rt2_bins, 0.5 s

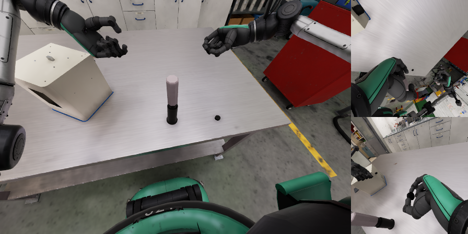R 552 -228 210, -24 79 -56, 97 21 -12, 9, tips 18 30 106, 18 63 108, 6 45 65, -10 42 59, -21 41 53. L 562 37 261, -28 -96 1, -14 5 99, 20, tips 17 -22 107, 17 -71 107, 6 -43 74, -10 -40 66, -21 -39 59. Base. Camera 170 -18 438, 51 -15 -85, -21 -98 5

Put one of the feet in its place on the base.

0 135 178 165 166 182 69 240 128 128 128 128 128 128 128 128 128 128 128 128 128 128 128 127 44 127 110 224 153 203 128 128 128 128 128 128 128 128 128 128 128 128 128 128 128 128 128 128
